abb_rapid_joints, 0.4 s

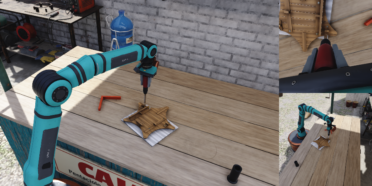R joints 20 15 82 -1 84 -15, 763 -259 954, -2 0 -100, 8 100 0, 34. Base. Camera -267 -667 1732, 73 32 -61, 41 -91 2
MoveAbsJ [20.1,15.0,81.9,-0.8,83.6,-15.4], vmax, fine, tool0;
g_MoveTo 34.0;
Set_base [0.0,0.0,0.0];

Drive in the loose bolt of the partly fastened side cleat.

MoveAbsJ [20.0,15.0,82.1,-0.8,83.5,-15.1], vmax, fine, tool0;
g_MoveTo 24.3;
